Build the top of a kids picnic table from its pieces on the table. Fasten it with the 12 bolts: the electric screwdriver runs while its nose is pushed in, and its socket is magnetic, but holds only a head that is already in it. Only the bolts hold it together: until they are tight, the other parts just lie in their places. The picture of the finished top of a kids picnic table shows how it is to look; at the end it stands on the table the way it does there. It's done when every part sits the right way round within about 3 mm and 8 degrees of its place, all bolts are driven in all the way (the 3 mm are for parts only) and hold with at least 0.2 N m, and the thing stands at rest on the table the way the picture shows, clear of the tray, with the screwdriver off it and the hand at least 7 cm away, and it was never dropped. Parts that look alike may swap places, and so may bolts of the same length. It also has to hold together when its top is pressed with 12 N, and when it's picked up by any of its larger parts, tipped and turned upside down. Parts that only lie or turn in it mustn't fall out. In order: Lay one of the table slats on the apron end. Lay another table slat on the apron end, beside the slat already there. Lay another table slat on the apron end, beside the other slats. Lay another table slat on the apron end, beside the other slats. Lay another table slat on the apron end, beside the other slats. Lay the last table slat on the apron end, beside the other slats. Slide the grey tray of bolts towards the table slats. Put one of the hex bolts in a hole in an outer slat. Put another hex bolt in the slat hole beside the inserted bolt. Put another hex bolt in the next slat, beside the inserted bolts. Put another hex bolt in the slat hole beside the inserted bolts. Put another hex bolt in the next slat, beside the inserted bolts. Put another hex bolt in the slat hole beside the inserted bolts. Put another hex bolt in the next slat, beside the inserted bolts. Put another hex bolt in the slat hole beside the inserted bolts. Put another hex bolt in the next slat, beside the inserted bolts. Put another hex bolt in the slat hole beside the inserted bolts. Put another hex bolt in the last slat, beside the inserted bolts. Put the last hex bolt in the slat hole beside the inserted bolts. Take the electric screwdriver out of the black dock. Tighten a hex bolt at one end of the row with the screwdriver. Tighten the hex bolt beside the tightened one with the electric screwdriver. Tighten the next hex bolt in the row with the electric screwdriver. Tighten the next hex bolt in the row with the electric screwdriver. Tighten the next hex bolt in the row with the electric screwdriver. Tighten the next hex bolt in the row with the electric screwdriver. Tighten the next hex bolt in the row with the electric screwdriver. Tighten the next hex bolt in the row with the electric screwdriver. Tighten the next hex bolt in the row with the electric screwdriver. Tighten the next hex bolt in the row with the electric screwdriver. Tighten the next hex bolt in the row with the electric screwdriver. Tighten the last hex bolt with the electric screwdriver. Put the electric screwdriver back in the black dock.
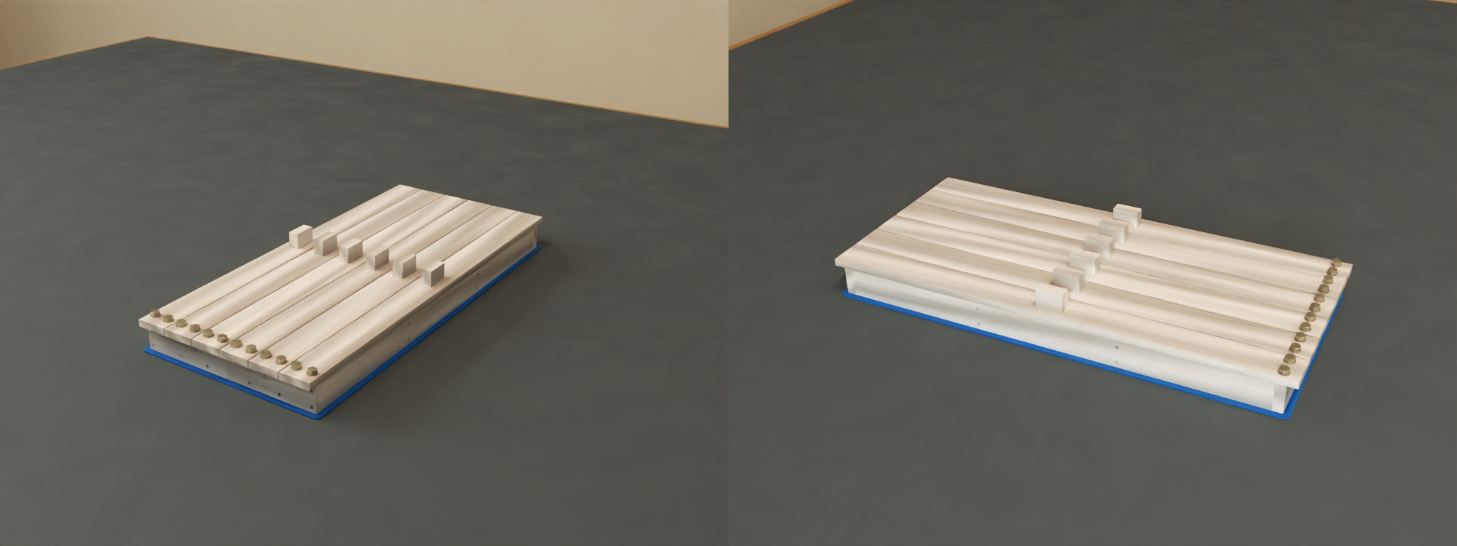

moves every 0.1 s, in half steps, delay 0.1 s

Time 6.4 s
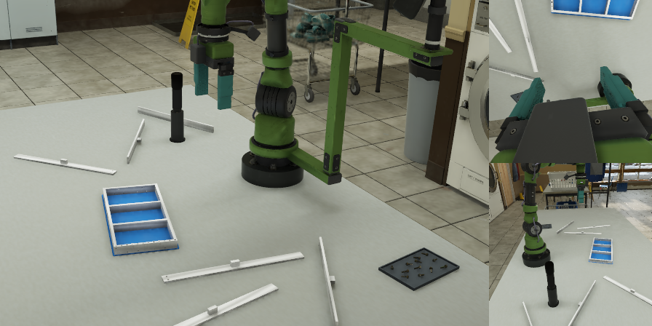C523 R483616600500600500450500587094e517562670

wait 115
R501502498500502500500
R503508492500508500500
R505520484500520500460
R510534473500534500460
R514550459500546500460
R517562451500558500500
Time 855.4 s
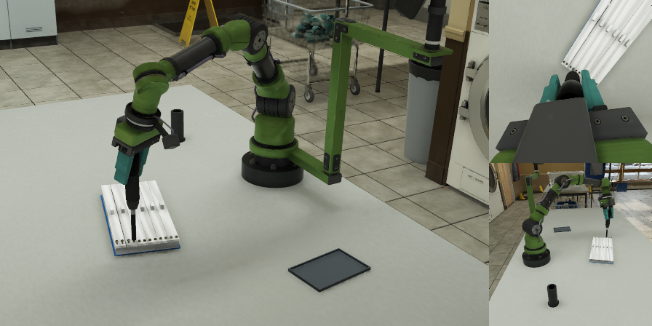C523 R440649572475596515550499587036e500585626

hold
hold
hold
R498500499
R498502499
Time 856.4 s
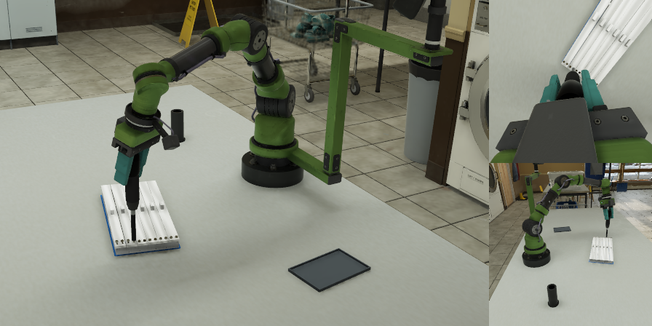C523 R440650572475596515550499587036e500585626

R502508501
hold
hold
R501508503500500500500
hold
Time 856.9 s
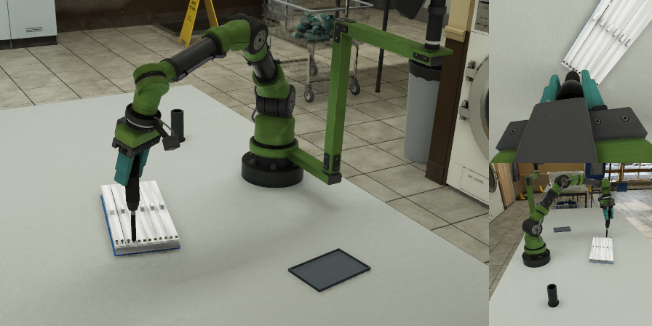C523 R440650572475596515550500587036e500585626

R500508500
hold
hold
hold
hold
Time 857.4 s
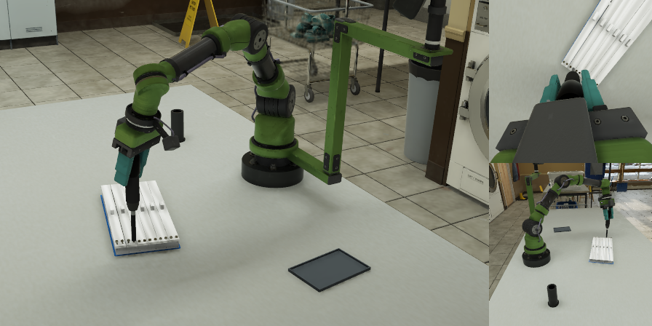C523 R440650572475596515550500587036e500585626

hold
hold
hold
hold
hold
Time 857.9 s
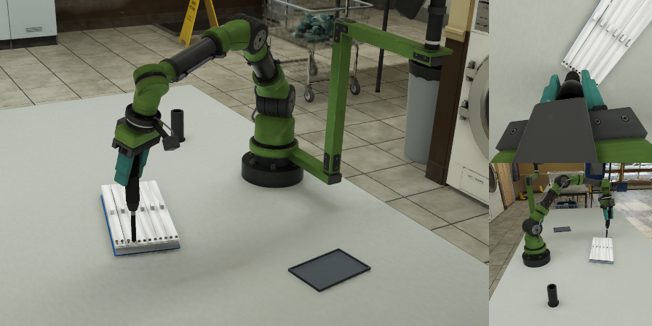C523 R440650572475596515550500587036e500585626

hold
hold
hold
hold
hold
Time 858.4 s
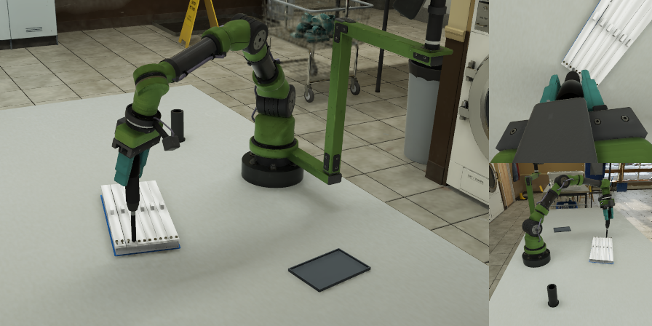C523 R440650572475596515550500587036e500585626

hold
hold
hold
hold
hold
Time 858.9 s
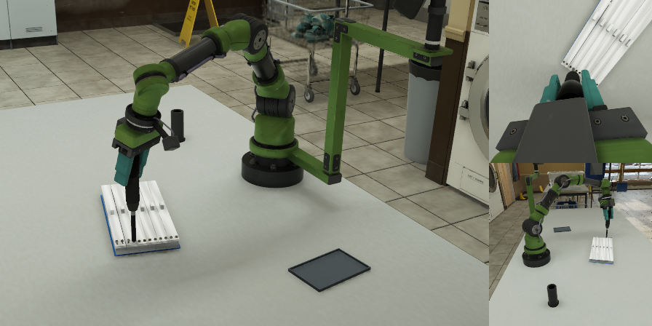C523 R440650572475596515550500587036e500585626

hold
R502508501
R502510501
hold
R500510500
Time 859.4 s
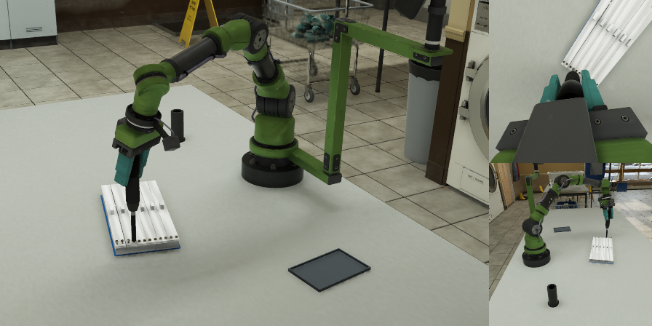C523 R440650572475596515550500587036e500585626

hold
hold
R502510501
hold
R500510500
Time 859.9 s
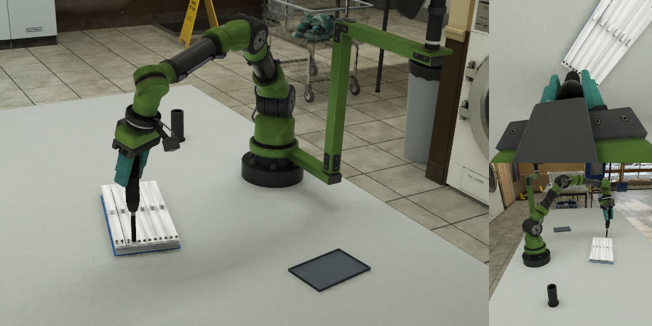C523 R440651572475596515550500587036e500585626

hold
hold
hold
R502510501
hold
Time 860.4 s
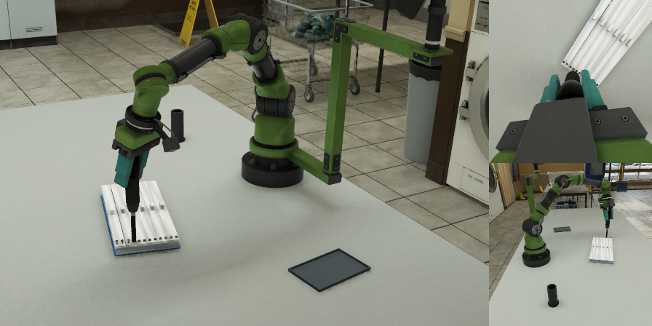C523 R440651572475596515550500587036e500585626

R500510500
hold
hold
R502510501
hold
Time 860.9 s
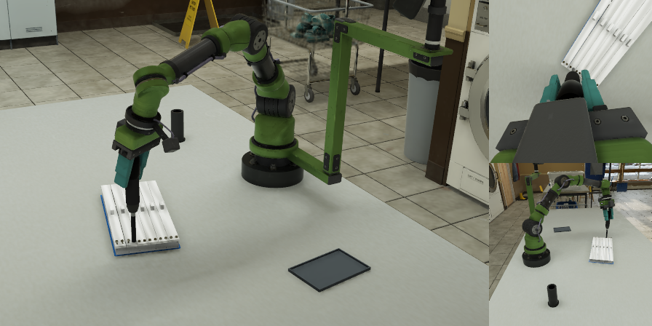C523 R440651572475596515550500587036e500585626

hold
R500510500
hold
hold
R502510501
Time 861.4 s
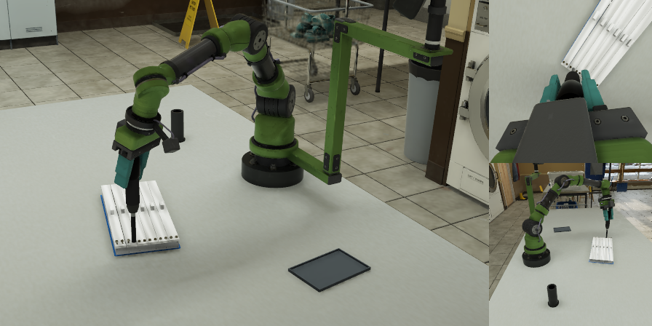C523 R440651572475596515550500587036e500585626

hold
hold
R499510502
hold
hold
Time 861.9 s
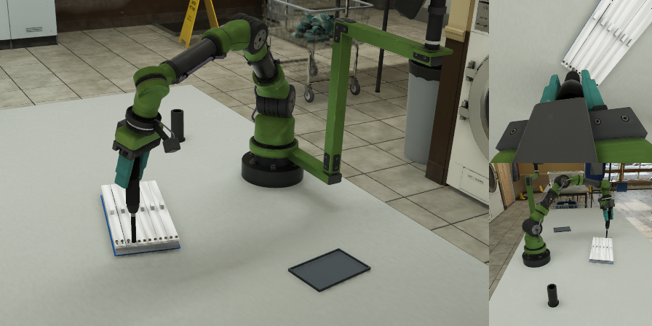C523 R440651572475596514550500587036e500585626

hold
hold
hold
hold
hold
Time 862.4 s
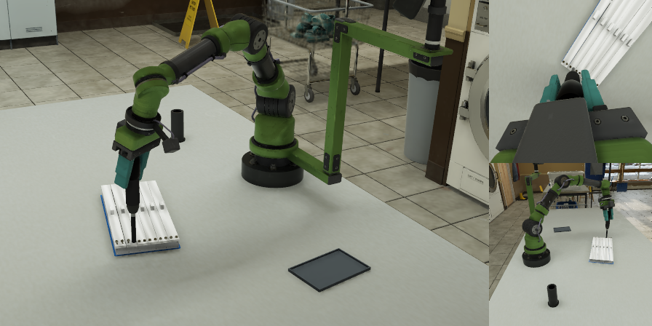C523 R440651572475596514550500587036e500585626

hold
hold
hold
hold
hold
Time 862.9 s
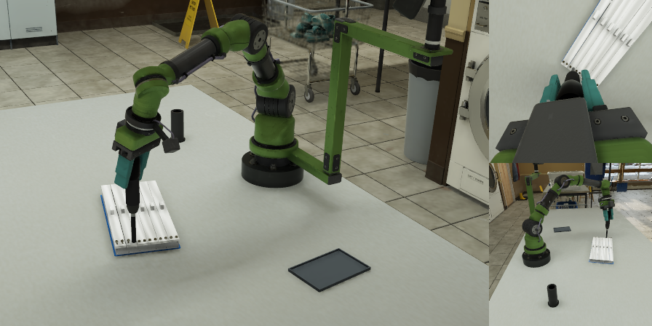C523 R440651572475596514550500587036e500585626

hold
hold
hold
hold
hold
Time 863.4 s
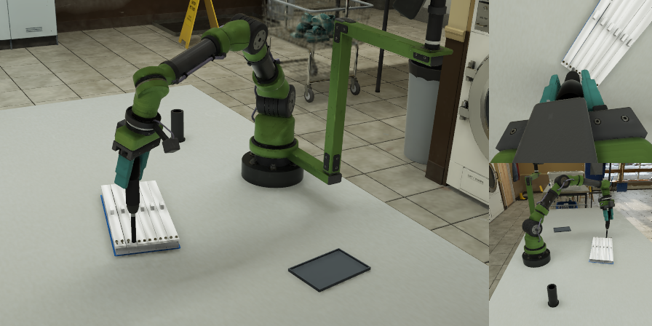C523 R440651572475596514550500587036e500585626

hold
hold
hold
hold
hold
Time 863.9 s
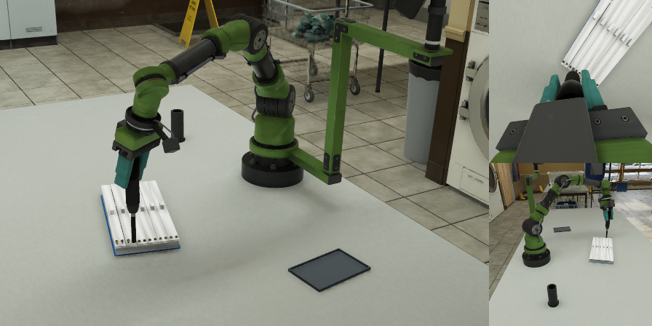C523 R440651572475596514550500587036e500585626

hold
hold
hold
hold
hold
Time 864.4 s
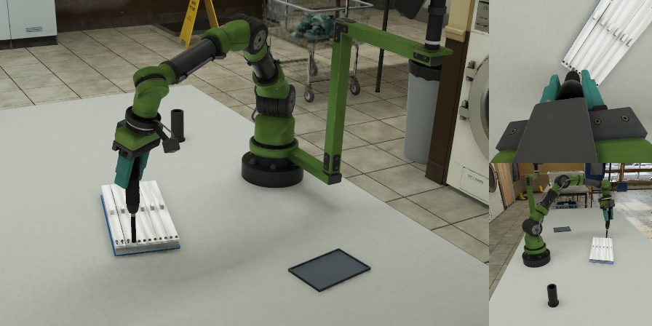C523 R440651572475596514550500587036e500585626

R500504500502496501500
R501498498502488501500
R501494498
R500490500500496500500
R500486500500500500500
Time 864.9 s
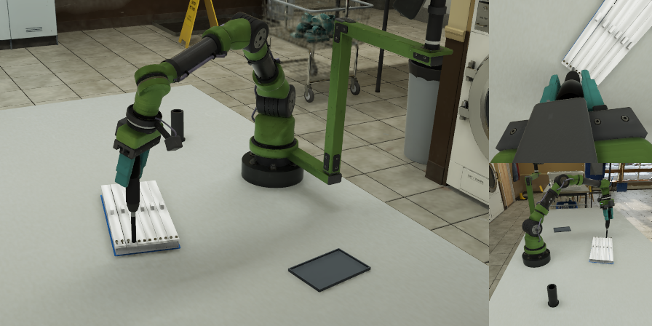C523 R440650572474596514545500589036e500585626

R497484501500504500500
R494490501498506499500
R490492501499506497500
R487494499
R487498499500504500500
